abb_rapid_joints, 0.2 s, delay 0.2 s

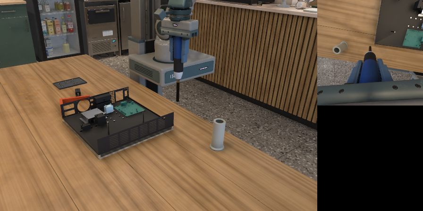R joints -14 37 -70 99 37 71 10, 459 -280 1043, 1 0 -100, -97 -25 -1, 33. Torso joints 505. Base. Camera 1146 -868 1304, -72 54 -43, 59 80 0
MoveAbsJ [-13.5,36.6,-70.2,99.3,36.9,71.0,9.6], vmax, fine, tool0;
g_MoveTo 32.6;
Set_torso [505.1];
Set_base [0.0,0.0,0.0];

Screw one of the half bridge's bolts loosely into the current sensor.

MoveAbsJ [-12.7,31.3,-77.3,109.5,33.3,67.3,7.3], vmax, fine, tool0;
g_MoveTo 22.6;
Set_base [-0.1,0.0,0.0];
